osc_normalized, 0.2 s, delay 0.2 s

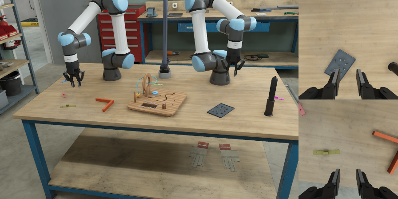R 546 -471 162, 0 1 -100, -16 99 1, 30. L 416 463 216, -1 -1 -100, 3 100 -1, 31. Camera 1915 318 796, -87 -21 -46, -21 98 -5

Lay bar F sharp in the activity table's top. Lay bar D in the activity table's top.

[0.031, -0.165, -0.159, -0.002, 0.001, 0.028, 0.29, -0.102, 0.245, -0.116, -0.004, -0.004, -0.007, 0.28]
